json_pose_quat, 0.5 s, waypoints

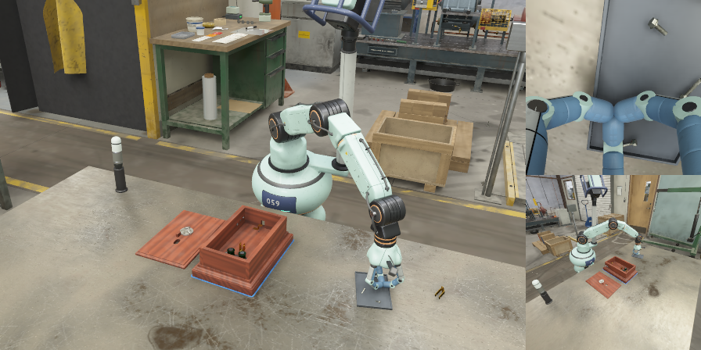R 429 478 4, 1 8 -100, -9 -99 -8, 0, tips 0 -8 132, 8 5 133, -5 3 130. Base. Camera 1561 565 907, -82 -34 -45, -39 92 2
{"arm": {"position": [0.429, 0.478, 0.004], "rotation": [0.040, -0.998, 0.046, -0.001], "gripper": 0.000, "thumb": [0.000, -0.008, 0.132], "index": [0.008, 0.005, 0.133], "middle": [-0.005, 0.003, 0.130]}, "base": [0.000, 0.000, 0.000]}

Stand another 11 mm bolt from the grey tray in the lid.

{"arm": {"position": [0.453, 0.419, 0.044], "rotation": [0.052, -0.998, 0.021, -0.021], "thumb": [0.000, 0.002, 0.126], "index": [-0.005, -0.003, 0.122], "middle": [0.004, -0.002, 0.123]}}
